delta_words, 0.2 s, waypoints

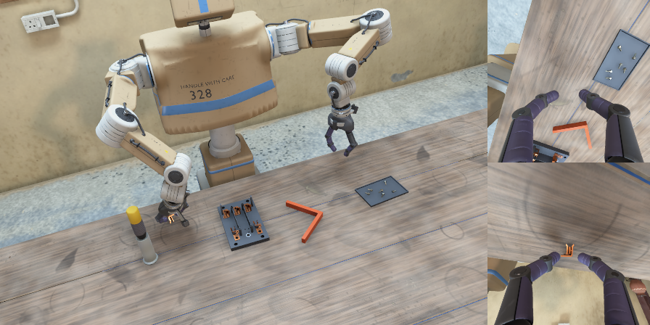R -362 985 1025, -29 85 44, -84 0 -55, 28, tips 0 -22 146, 0 22 147. L 224 893 1179, 0 100 0, 73 0 -69, 32, tips 0 24 146, 0 -24 147. Base. Camera 1025, -7 61 79, 99 12 0

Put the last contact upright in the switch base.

R left 1 down 1 open 1t500500500i500500500 L right 0 open 1t500499500i500500500 B500500500
